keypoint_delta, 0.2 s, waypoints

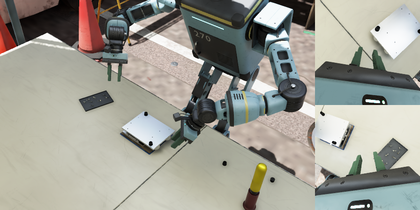R -199 991 1288, -6 82 -56, -99 0 12, 35. L 73 1043 940, -54 84 2, 6 1 100, 30. Base. Camera 1136, 0 67 74, 100 0 0

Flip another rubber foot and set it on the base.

R500500500500500500500500500 L544502478511503513500503515
